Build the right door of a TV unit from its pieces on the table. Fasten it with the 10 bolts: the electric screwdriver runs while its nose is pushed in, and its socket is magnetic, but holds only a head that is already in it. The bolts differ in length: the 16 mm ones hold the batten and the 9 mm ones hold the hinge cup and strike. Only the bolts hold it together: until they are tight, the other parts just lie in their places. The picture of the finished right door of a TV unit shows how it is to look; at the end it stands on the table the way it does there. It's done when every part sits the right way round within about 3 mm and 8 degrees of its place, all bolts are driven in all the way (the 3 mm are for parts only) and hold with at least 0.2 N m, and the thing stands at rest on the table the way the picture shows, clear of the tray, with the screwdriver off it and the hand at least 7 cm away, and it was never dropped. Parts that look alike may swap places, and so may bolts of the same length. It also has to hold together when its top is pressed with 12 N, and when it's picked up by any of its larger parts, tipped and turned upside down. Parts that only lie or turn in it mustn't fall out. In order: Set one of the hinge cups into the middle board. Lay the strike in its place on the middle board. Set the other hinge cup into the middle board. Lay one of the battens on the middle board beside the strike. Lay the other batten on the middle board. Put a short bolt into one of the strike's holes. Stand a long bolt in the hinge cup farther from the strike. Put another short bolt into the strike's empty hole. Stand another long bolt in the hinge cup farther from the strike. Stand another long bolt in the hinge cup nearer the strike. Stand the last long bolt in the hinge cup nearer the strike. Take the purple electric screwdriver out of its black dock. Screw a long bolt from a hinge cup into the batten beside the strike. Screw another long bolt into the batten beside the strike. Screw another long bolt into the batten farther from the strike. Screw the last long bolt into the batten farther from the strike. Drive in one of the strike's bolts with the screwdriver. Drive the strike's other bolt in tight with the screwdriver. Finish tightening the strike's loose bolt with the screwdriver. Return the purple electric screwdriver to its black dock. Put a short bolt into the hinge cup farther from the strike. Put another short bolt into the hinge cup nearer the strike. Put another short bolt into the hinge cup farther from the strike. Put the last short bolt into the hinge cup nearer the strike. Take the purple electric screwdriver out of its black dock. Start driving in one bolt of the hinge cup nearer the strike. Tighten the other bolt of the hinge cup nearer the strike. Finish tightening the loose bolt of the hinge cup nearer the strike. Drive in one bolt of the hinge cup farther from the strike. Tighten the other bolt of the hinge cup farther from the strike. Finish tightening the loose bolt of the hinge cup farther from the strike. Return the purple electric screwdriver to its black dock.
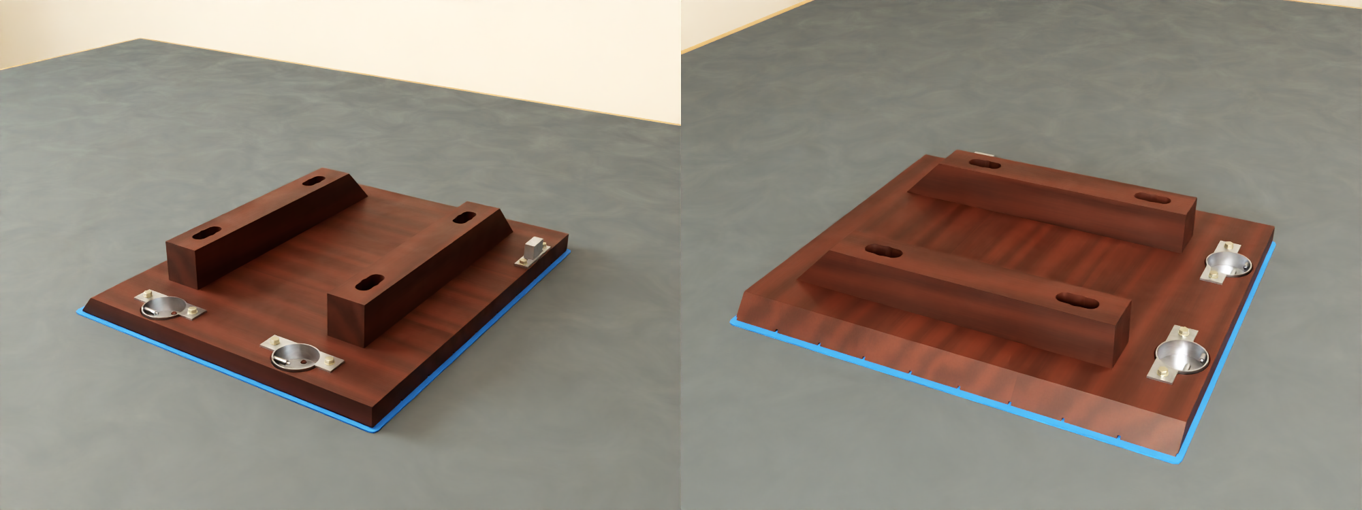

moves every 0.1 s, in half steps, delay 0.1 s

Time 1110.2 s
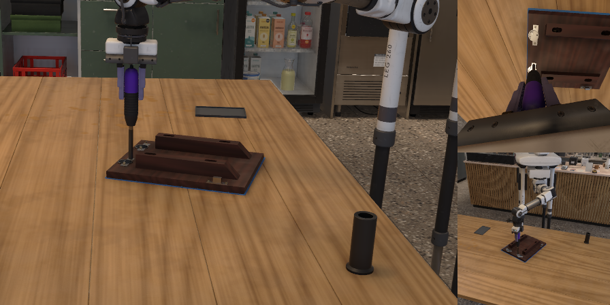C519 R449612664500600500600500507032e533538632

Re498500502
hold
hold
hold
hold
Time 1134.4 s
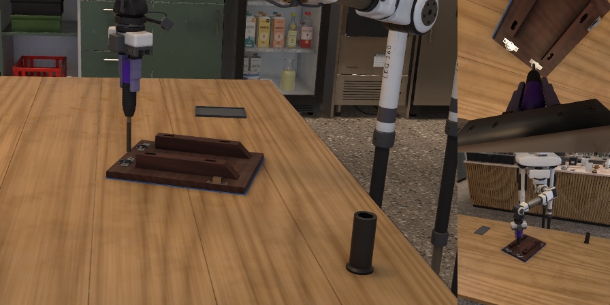C519 R449606662499600500561500421032e534538631

R502494514500538500500
R502496512500538500500
R502496512500540500500
R504496512500540500500
R504496512502538500500
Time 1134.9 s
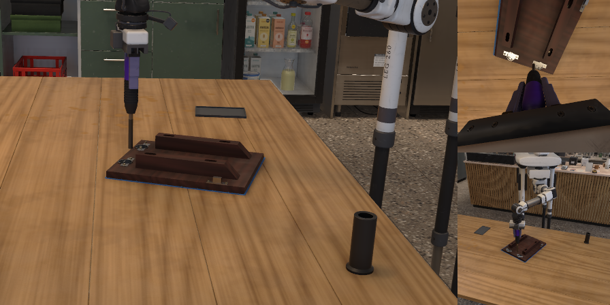C519 R450605665500600500530500404032e534539631

R504496512502538500500
R502498512500538500500
R502498514500538500500
R504496514500538500500
R504496512500538500500
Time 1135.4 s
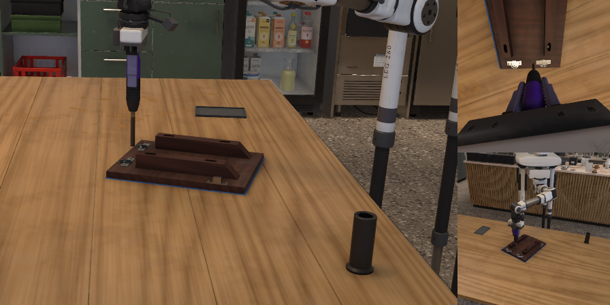C519 R451605668500600501495501400032e533540631

R504496512500540500500
R502496512500540500500
R504494512500538500500
R504494512500538500500
R504494512500538500500
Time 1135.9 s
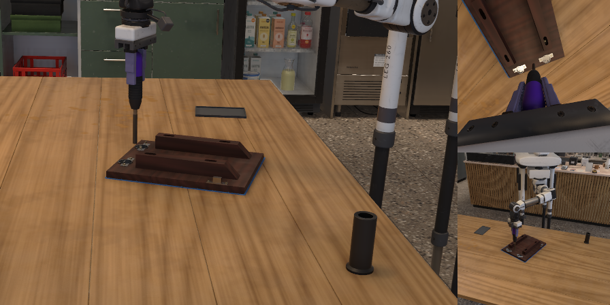C519 R452604671500600501460501408032e533540631

R504494512500538500500
R504494512500538500500
R502496512500540500500
R502496512500540500500
R502494512500538500500
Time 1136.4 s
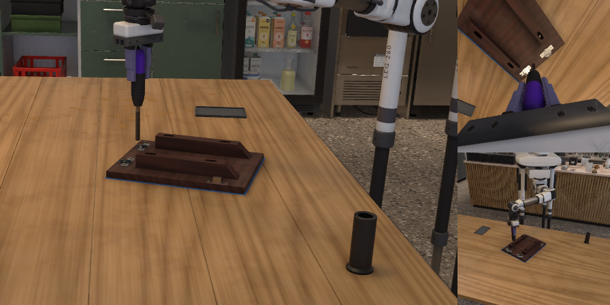C519 R453603674500600501431501428032e533541632

R502494512500538500500
R502496514500538500500
R504498514500538500500
R504500514500540500500
R502500512500540500500
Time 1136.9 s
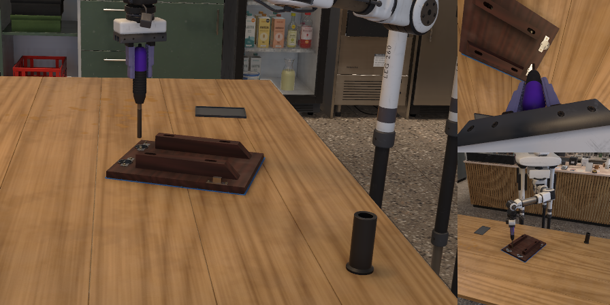C519 R453602677500600501410501456032e532541633

R502502512500538500500
R502508510500528500500
R502514506500518500500
R500510502
hold
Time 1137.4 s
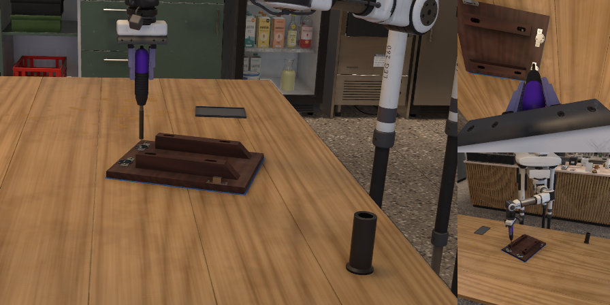C519 R454605680501600501401501483032e531543633

R500498500500500500500
hold
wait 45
R500502502
R498508506
R496510506
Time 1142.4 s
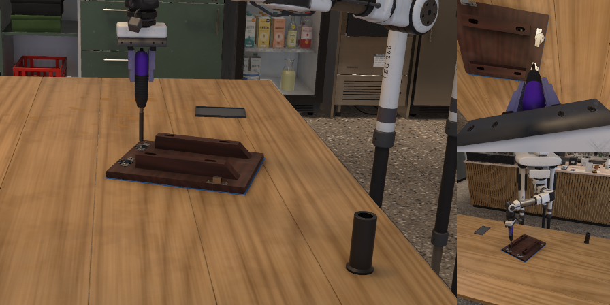C519 R454606680501600501401501484032e531543634

R496510506
R500508504
R502508502
R502506500
R500504500
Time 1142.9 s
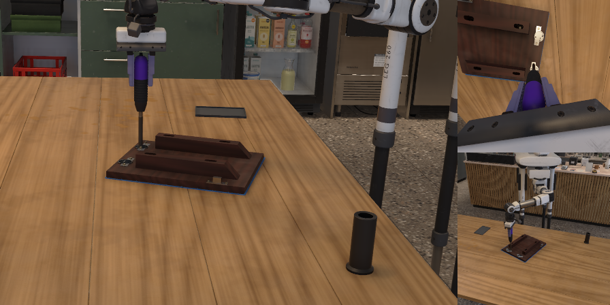C519 R453609681501600501401501484032e530545634

R500502500
R500502500
hold
hold
hold
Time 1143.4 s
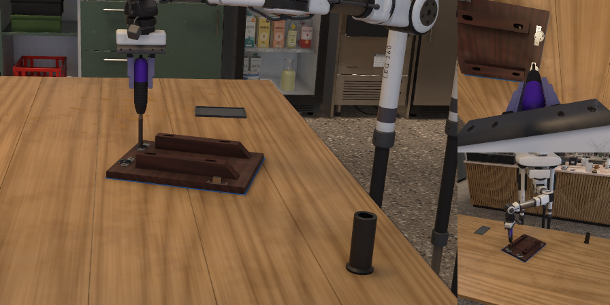C519 R453610681501600501401501484032e530546634

hold
R500498500500494500500
R498498500498486498500
R496500502498474498500
R498500502498462498500
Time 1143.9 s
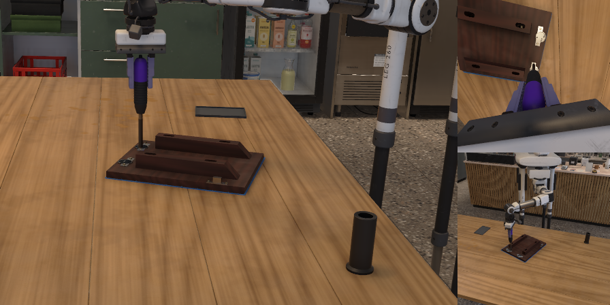C519 R453610681502600500403501478032e530545635

R500500500498448500500
R500500500500438502500
R502498500500430502500
R502498498498424502500
R502500498498420500500
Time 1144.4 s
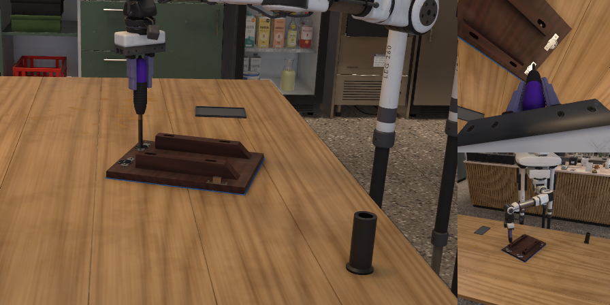C519 R453610681501600500427501431032e529544635

R500500500500416500500
R502500498500432502500
R504500498500454504500
R504500498500452504500
R500500498500432502500
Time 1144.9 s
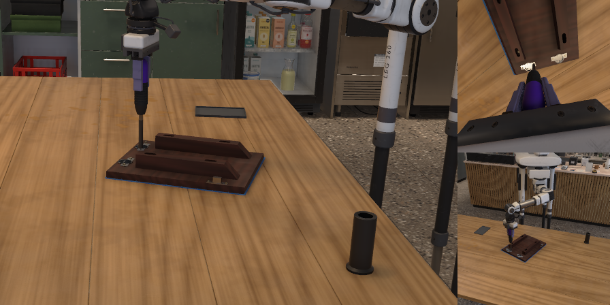C519 R454610681500600501478501402032e530542634

R500500500500418500500
R500502500500414500500
R500502502498436500500
R500502500498470500500
hold
